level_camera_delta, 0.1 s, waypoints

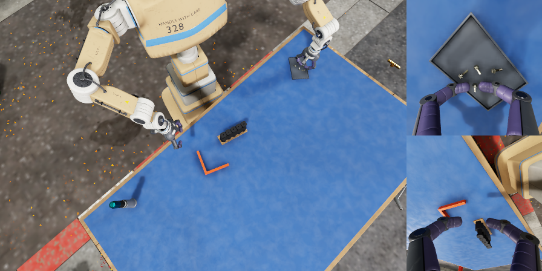R -152 975 275, 32 95 -1, 1 1 100, 40, tips 0 -29 130, 0 28 131. L 532 1132 742, 0 100 1, -78 0 63, 14, tips 0 16 130, 0 -15 130. Base. Camera 1136, -5 96 28, 100 5 0

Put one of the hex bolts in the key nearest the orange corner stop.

R500500500500500499499t500500500i500500500 L500499500500500500489t500494500i500505500 B500500500
